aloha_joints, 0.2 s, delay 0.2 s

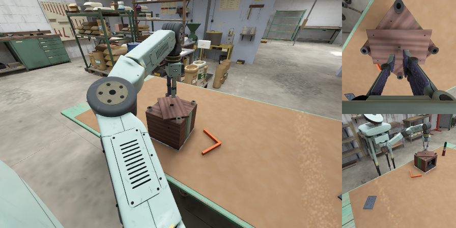R joints -68 118 87 61 67 106 -131, 718 332 274, 0 0 -100, 71 70 0, 20. Torso joints 581. Base. Head 31 37. Camera 230 46 566, 69 42 -60, 52 -86 0
[-1.188, 2.054, 1.510, 1.065, 1.164, 1.846, -2.294, 0.16, 0.581, 0.000, 0.000, 0.000, 0.545, 0.639]

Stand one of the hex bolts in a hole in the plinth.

[-1.189, 2.055, 1.509, 1.066, 1.164, 1.846, -2.295, 0.16, 0.581, 0.027, -0.043, 0.000, 0.545, 0.641]
